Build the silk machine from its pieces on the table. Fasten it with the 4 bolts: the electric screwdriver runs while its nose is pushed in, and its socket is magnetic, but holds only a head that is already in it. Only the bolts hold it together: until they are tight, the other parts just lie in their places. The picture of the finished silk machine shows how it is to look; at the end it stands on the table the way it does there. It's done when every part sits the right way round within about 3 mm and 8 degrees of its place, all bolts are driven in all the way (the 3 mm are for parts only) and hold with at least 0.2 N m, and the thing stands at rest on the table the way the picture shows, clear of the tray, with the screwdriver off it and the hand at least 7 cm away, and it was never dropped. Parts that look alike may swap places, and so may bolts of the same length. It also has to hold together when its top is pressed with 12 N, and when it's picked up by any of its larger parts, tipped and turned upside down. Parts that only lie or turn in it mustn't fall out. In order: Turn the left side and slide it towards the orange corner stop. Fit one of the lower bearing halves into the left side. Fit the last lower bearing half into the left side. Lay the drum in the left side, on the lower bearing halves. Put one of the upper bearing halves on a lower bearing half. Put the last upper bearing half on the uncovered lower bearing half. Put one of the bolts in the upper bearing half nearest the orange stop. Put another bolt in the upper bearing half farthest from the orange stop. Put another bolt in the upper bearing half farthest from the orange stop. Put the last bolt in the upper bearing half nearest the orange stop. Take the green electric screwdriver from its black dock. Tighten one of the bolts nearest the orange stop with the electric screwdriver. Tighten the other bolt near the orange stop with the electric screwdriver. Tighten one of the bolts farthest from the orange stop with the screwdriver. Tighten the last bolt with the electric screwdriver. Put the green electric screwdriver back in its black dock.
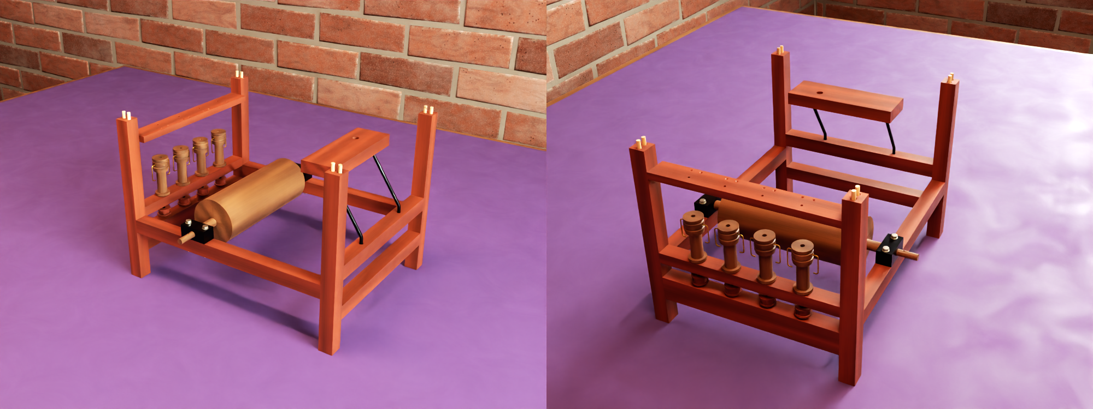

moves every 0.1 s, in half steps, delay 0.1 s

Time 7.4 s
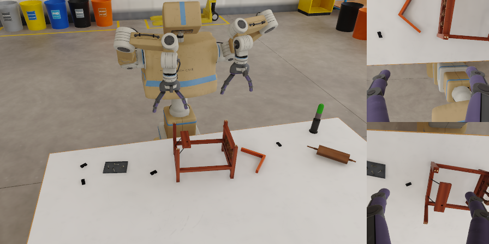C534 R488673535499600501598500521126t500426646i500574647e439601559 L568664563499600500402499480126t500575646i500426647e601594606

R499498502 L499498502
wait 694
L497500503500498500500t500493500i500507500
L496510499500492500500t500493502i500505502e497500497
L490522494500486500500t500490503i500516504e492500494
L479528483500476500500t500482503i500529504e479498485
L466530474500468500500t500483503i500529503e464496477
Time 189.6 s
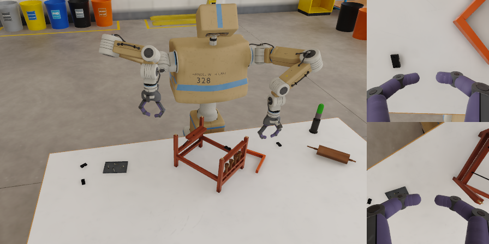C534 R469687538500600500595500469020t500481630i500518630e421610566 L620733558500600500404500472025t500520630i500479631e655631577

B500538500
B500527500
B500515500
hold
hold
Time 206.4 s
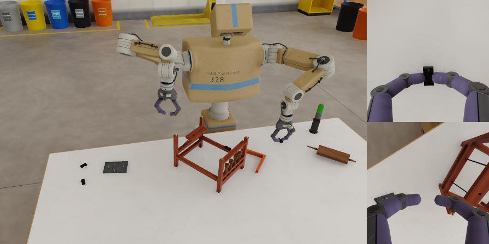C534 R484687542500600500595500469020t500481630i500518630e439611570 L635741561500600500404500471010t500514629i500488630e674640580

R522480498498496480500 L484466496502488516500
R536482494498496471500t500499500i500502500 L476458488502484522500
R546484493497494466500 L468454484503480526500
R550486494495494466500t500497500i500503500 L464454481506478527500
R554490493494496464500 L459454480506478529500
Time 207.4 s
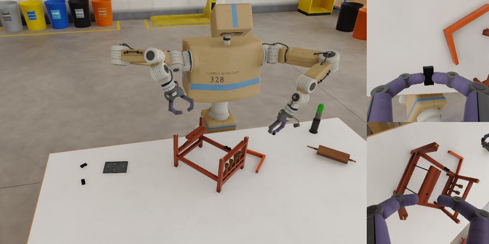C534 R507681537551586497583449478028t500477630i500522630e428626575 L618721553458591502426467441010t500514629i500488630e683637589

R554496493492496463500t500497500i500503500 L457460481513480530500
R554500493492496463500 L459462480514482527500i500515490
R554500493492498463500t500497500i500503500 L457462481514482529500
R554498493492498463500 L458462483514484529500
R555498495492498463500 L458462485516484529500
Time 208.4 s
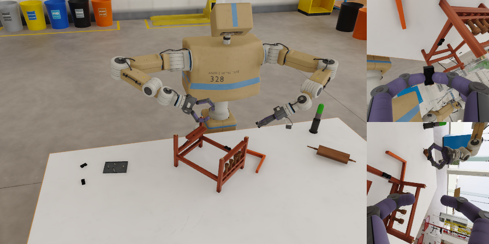C534 R537680532594534493534406492038t500472630i500527630e428640571 L593700542418557504470463412010t500515630i500488629e681647587

R554502493492500465500e535544448 L454468484520490528500i500514492
R557500496490500463500 L453464482520490528500t500490493e477532486
R549504498494500473500e543548455 L454470484522492527500
R544498500496502485500 L453464482521492529500i500513493
R530504502498502492500 L453470486523492529500
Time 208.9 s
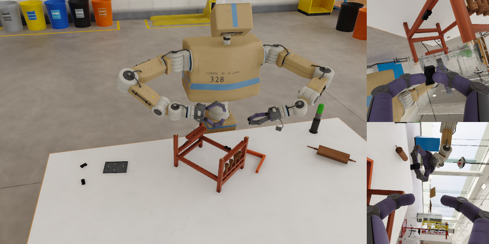C534 R552680530600504494504400499038t500472630i500527630e438650558 L580690536406532505486476404009t500515631i500489629e676656582

L454466484522494527500
L452466484522496527500
L451470487522496527500t500489493
L454480492516498520500
R501496504 L462490496510498514500
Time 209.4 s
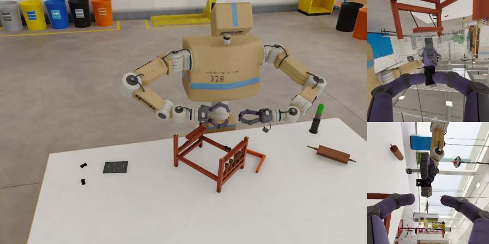C534 R556681529600500493500400500038t500472630i500527630e440653555 L565681530400504505495497400009t500515631i500489629e665669578

L477496500506498507500
Lt500489492
hold
Li500512493
hold
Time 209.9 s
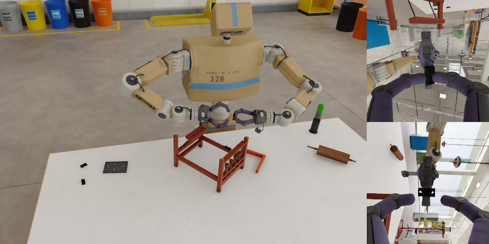C534 R556680530600500493500400500038t500472630i500527630e440653555 L561681530400500504496500400009t500515631i500489629e663671577

Li500512494
hold
hold
hold
Li500513493
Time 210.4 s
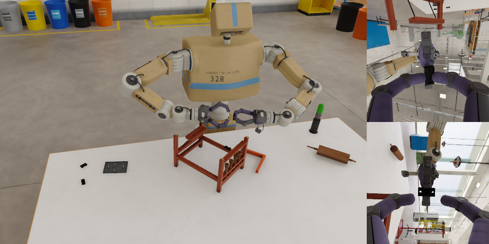C534 R556680530600500493500400500038t500472630i500527630e440653555 L561681530400500504496500400009t500515630i500489630e663671577

hold
hold
hold
hold
hold
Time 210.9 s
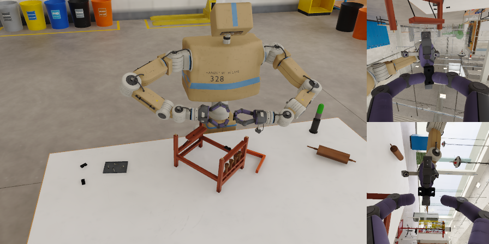C534 R556680530600500493500400500038t500472630i500527630e440653555 L561681530400500504496500400009t500514630i500488630e663671578

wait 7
R505498503500504500500
R511498503500510500500
R515500502499518498500
R517500501501520496500
R519500501499516498500
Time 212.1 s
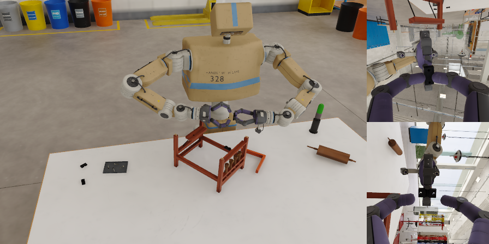C534 R558681529599499483499400500038t500472630i500527630e441655555 L561681530400500504496500400009t500514630i500488630e663671578

R519500501499510498500
R515498502
R509496502
R505496503
hold
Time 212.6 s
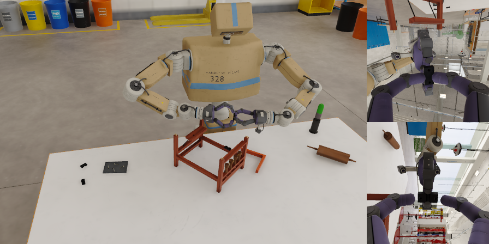C534 R562681529597498478498400500038t500472630i500527630e444658553 L561681530400500504496500400009t500514630i500488630e663671577

hold
Rt500507500i500494500
Ri500489500
hold
Rt500498500i500495500
Rt500501498i500496497
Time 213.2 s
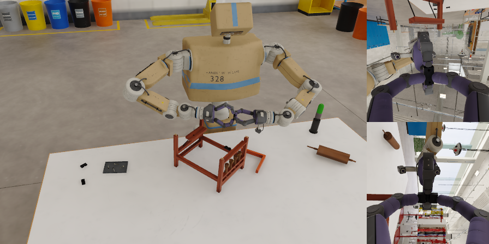C534 R562681529597498478498400500027t500477630i500521631e444658553 L561681530400500504496500400009t500514630i500488630e663671578

Rt500506496i500490494
Rt500510495i500486491
Rt500507497i500488494
Rt500510497i500485494
Rt500510496i500484493
Rt500511496
Ri500483492
hold
hold
Ri500483491
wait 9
Lt500494496i500508496
Lt500499500i500501500
Lt500502500i500498500
Lt500504500i500496500
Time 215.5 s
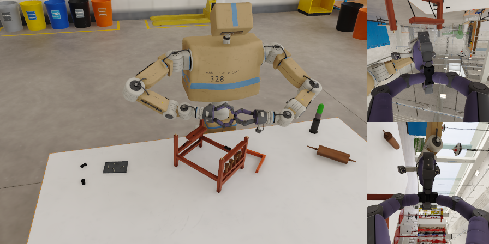C534 R561681529597498478498400500025t500478630i500520631e444658553 L561681530400500504496500400010t500515630i500488631e663671578

Lt500505500i500495500
Lt500504500
Lt500501500i500497500
Li500498500
Lt500499500
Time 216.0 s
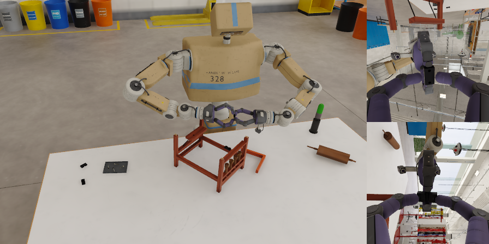C534 R562681529597498478498400500025t500478631i500519630e444658553 L561681530400500504496500400020t500519630i500483631e663671577

hold
L503498503
Ri500484492 L507496502
L517496501
Rt500511494 L530496502
L540496501
L543496498
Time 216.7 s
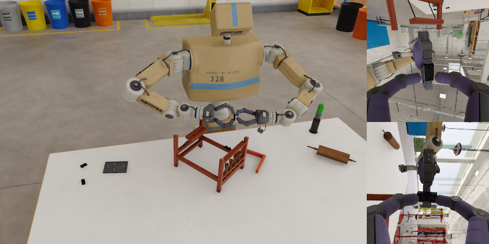C534 R562681529597498478498400500025t500478631i500519630e444658553 L565681530400500504496500400020t500519630i500482631e665670579

L533496499
L517496501
hold
L501498502
hold
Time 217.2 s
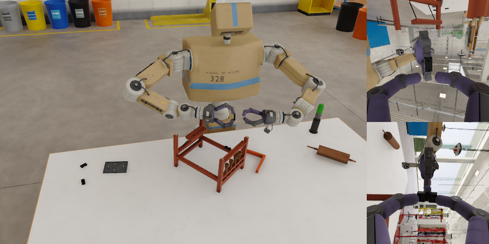C534 R562681529597498478498400500025t500478631i500519630e444658553 L571680529400500504496500400020t500519630i500482631e668669580

hold
hold
hold
hold
hold
hold
hold
Ri500485492
hold
hold
hold
hold
hold
hold
hold
hold
hold
hold
hold
hold
hold
hold
Ri500485493
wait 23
Rt500511493
hold
hold
hold
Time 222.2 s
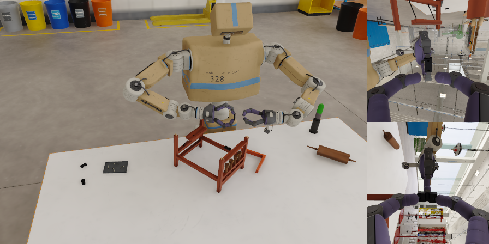C534 R562681529597498478498400500025t500478630i500520631e444658553 L571680529400500504496500400020t500519630i500482631e668669580

hold
R499498502501500502500t500510494 L503496503
R490500501502500506500 L511496503498500494500
R479500500505500511500 L524496504499500488500
R473506491512500520500 L535494505498500480500
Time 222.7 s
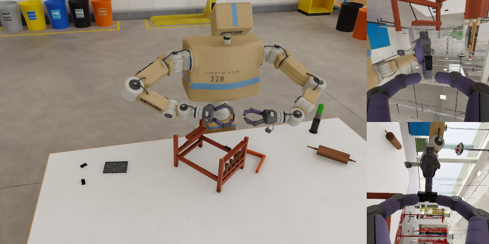C534 R560682529597501478501400499025t500478630i500520631e443657554 L573680529400503504496499400020t500519630i500482631e669668580

R470512483516498527500 L541490507498502471500
R469514478517500531500 L546490510498502465500
R468516476517502532500e493450504 L548492509498500463500
R470518473517502532500 L549494511496500464500
R472520473517502532500 L549494513498502463500
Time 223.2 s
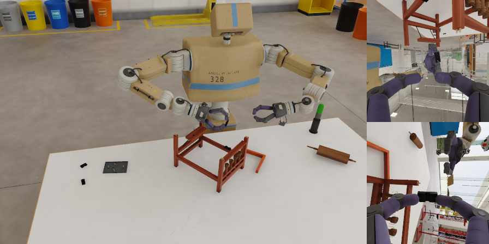C534 R552687523594528479525405484025t500478630i500520631e438646557 L585680531405531504496499400020t500519630i500482631e676654582

R472520473518502534500 L549490513498502463500
R474522474518504534500 L547492514498502463500
R475522472518504534500 L549494513497502461500
R478524473517504532500 L547494514498500463500e488430503
R480524472516506533500t500510495 L546494514498500463500
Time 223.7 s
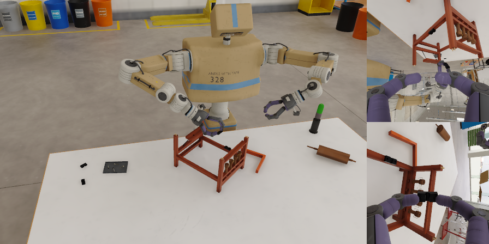C534 R544694515580558484552421468024t500478630i500520631e441636555 L598679533421561503495499400020t500519630i500482631e678637584

R480524474514506534500 L546494514498502463500
R478526473514506534500 L546496514498502463500
R477526471514508534500 L544496517498502463500
R477524471514508535500 L544496517497502461500
R480524472514508534500 L544498517498500463500
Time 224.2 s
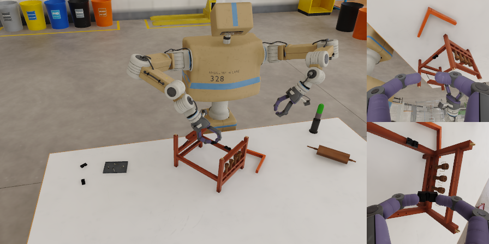C534 R537702507557582490570445455024t500478630i500520631e453627548 L612679537446584502494499400020t500519630i500482631e675621586

R480526474512508534500 L542500517498500463500
R480526474512510534500 L542502517498502463500e464452504
R482526474512510534500i500484492 L546502514497502461500
R482526474510510535500 L546504514498500463500e461458503
R484528471508508537500e603518475 L543508513498500463500
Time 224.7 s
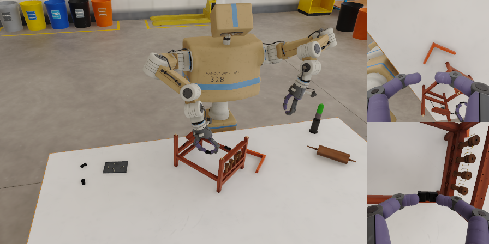C534 R531710499529596498579475443024t500479630i500520631e473623541 L625680540477597500494499400020t500519630i500482631e669609588

R484534473508508535500 L537514512499500467500e461470494
R487538477509510533500 L523520508499500475500
R488538480507510533500e621560495 L510524506500500485500
R495532489503506524500t500509495 L504516505500500494500
R498528499502502514500
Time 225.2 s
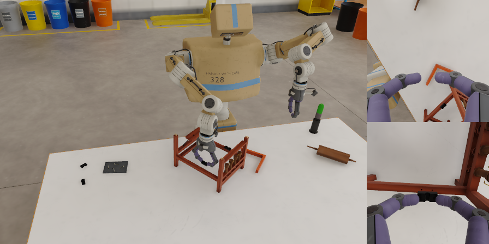C534 R527720492499600505577504436024t500478630i500520631e501631537 L632686542499600500494500400020t500519630i500482631e662603588

R497514503500500506500
hold
hold
hold
hold
R499498504
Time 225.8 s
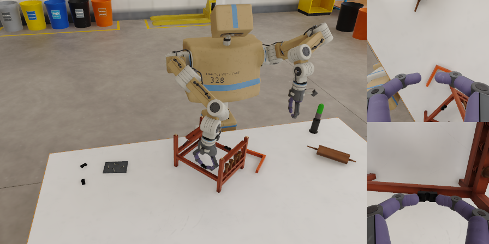C534 R527723491494600505576508436024t500478630i500520631e507636537 L632686542499600500494500400020t500519630i500482631e662604588

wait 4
Ri500484491
hold
hold
hold
Rt500509496
hold
hold
hold
Ri500485492
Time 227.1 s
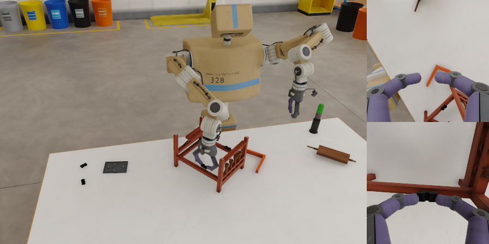C534 R527723491494600505576508436024t500478630i500519631e508636537 L632686542499600500494500400020t500519630i500482631e662604588

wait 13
Ri500486492
R495506505498500499500
R493516506493502496500
R493516504490502494500e460512491
R497510503493500496500
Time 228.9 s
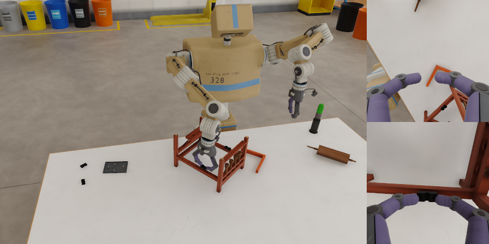C534 R526725491495600503576505435024t500478630i500519631e504636536 L633686542499600500494500400020t500519630i500482631e662604588

R499506502t500510495
hold
R499498504
hold
hold
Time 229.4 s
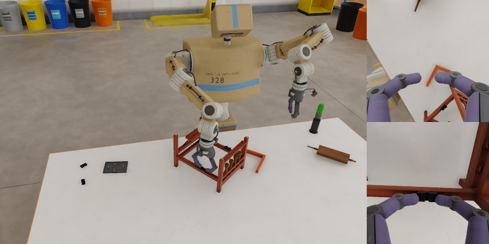C534 R526727491497600500576502435024t500478630i500519631e500638536 L632686542499600500494500400020t500519630i500482631e662604588

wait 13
R497498505
hold
R497498505
hold
hold
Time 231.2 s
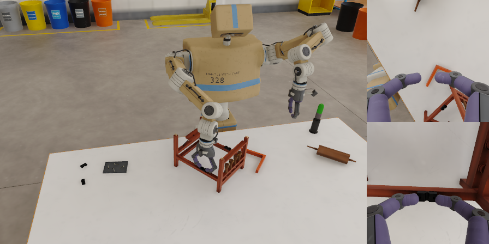C534 R526728491497600500576502435024t500478630i500519631e500638536 L632686542499600500494500400020t500519630i500482631e662604588

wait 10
Rt500506497i500492496
Rt500501500i500499500
Rt500498500i500502500
Rt500496500i500504500
Rt500494500i500506500
Rt500497500
hold
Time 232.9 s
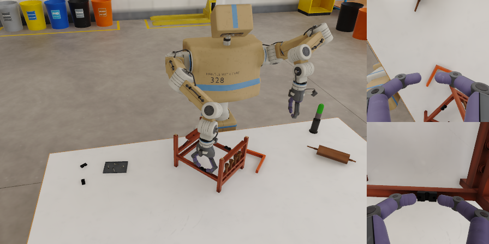C534 R526728491497600500576502435033t500473630i500523631e500638536 L632686542499600500494500400020t500519630i500482631e662604588

hold
Rt500501500
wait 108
Lt500505505i500494505
Lt500521515i500478515
Lt500538517i500458517
Lt500543511i500453510
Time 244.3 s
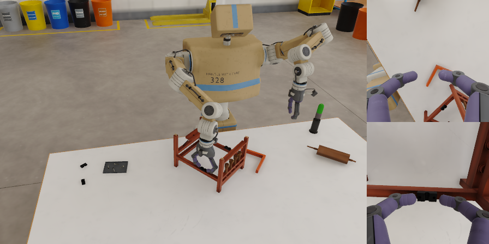C534 R526728491497600500576502435034t500474630i500525631e500638536 L632686542499600500494500400045t500531641i500470641e662604588

Lt500532502i500468502
Lt500520498i500481498
hold
Li500496499
hold
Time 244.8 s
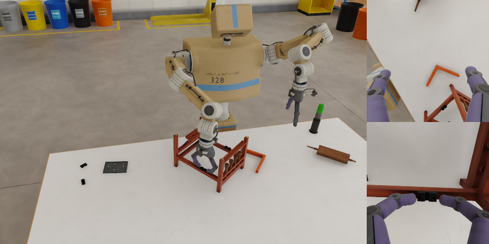C534 R526728491497600500576502435034t500474630i500525631e500638536 L632686542499600500494500400126t500574646i500426647e662604588

hold
hold
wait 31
R497486505 L504494501500502500500t500495500i500505500
R497466503 L518486499500506500500
R480446502 L543492496500510500500t500488500i500512500
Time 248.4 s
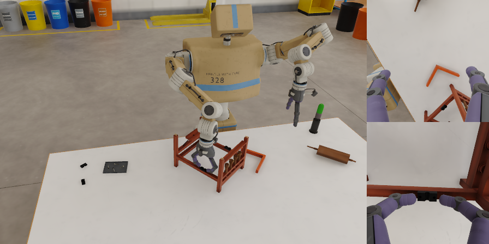C534 R525727491497600500576502435034t500474630i500525631e499637536 L633686542499600500493500400126t500573646i500427647e662604588

R453432503 L569510493500514500500t500494501i500504501
R430434501 L584524489498518501500t500492502i500514503
R415438501 L590532487498520499500t500483503i500528503
R407448501 L592538488499520498500t500483502i500528502
R404462504 L593540490499520498500t500478500i500534497
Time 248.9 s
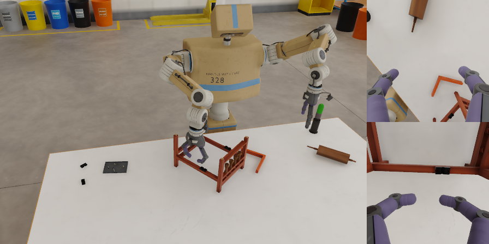C534 R512711491497600499576501435034t500474630i500525631e487626538 L651690539499600500479499402096t500559648i500446649e669607591

R419486506 L590544489499520498500t500485498i500519496
R452512507 L590544489498520499500t500501497i500488497e521548486
R480522504 L588544490498520499500i500481499
R493512504 L590548489498520499500e515556479
R499500504 L582548489498520499500t500502499
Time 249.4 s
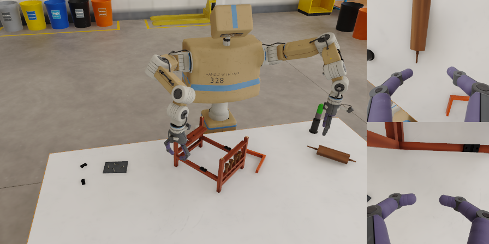C534 R495710491498600500576502435034t500474630i500525631e475625540 L677702536499600500461500408066t500544647i500461647e675617589

L577554493499518498500e500564469
L560552493499516496500
R499498502 L532546497498510499500
L513534501498506499500e496536487
hold
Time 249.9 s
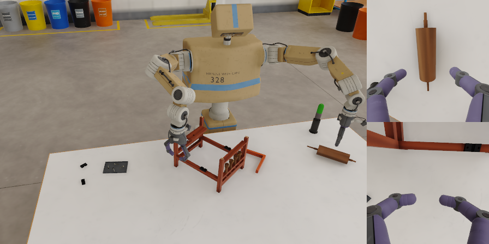C534 R495710491497600500576502435034t500474630i500525631e475625540 L695716533499600500448500415074t500546646i500455647e676631584

hold
hold
hold
hold
hold
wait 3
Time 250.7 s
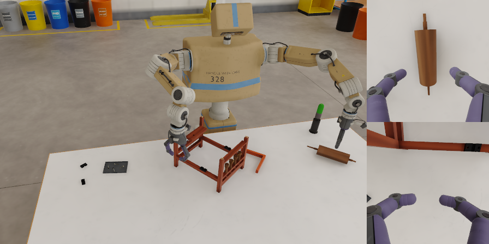C534 R495710491497600500576502435034t500474630i500525631e475625539 L695718533500600499447499415074t500546646i500455647e677633583

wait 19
L499498504
L497510505
L495526505
L496548507
L496568509500498500500e495554489
L498570507
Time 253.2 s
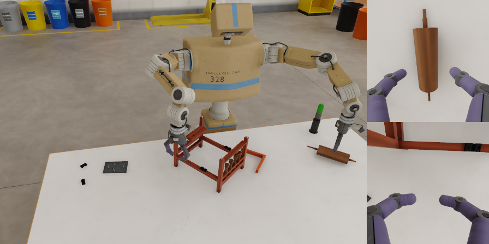C534 R495710491497600500576502435034t500474630i500525631e475625539 L695727534500600500447499415074t500546646i500455647e677637583

L498564507t500497500i500502500e488556489
L498546507t500487500i500512500
L497520505
L499504502t500488500i500512500
Lt500497500i500508500
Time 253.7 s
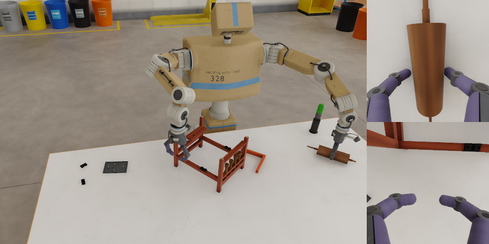C534 R495710491497600500576502435034t500474630i500525631e475624539 L695740534499600500447499415053t500534646i500464647e676648582

Lt500493499i500511498
Lt500484496i500525493
L497488503t500474491i500536486
L497476503
L497462503t500473491i500537486
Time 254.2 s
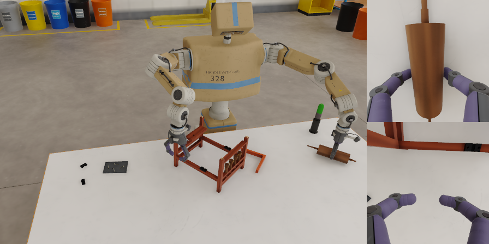C534 R495710491497600500576502435034t500474630i500525631e475624539 L695739534500600500447499415046t500531646i500468646e676648582

L499452502
L499454504
L499464504
L497476505
hold
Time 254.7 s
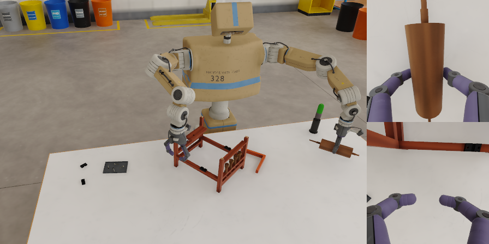C534 R495710491497600500576502435034t500474630i500525631e475624539 L695729534500600499447499415046t500531645i500468646e678642583

hold
hold
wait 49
L497492503
L491482505500506500500
L483468507500514500500
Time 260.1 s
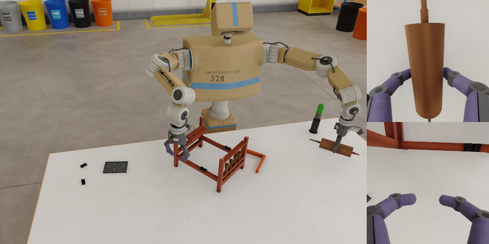C534 R495710491497600500576502435034t500474630i500525631e475624539 L695728534500600499447499415046t500531645i500468646e678641583

L471454506500522500500
L456444506500530500500
L448444508500534500500
L442446508502536499500
L440448509502536499500
